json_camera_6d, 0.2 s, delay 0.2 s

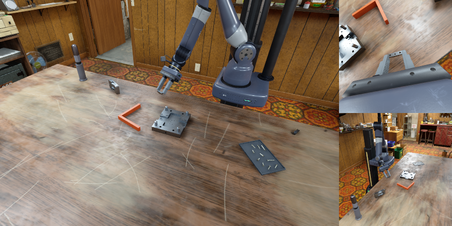R -41 -122 1027, -51 86 6, -66 -43 62, 37. Base. Camera 1318, 2 -80 -60
{"arm": {"position": [-0.041, -0.122, 1.027], "rotation": [-0.560, -0.275, -0.782, -0.656, -0.430, 0.621], "gripper": 0.037}, "base": [0.000, 0.000, 0.000]}

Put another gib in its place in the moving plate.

{"arm": {"position": [-0.044, -0.126, 1.019], "rotation": [-0.702, -0.242, -0.670, -0.560, -0.393, 0.729], "gripper": 0.000}, "base": [0.000, 0.000, 0.000]}
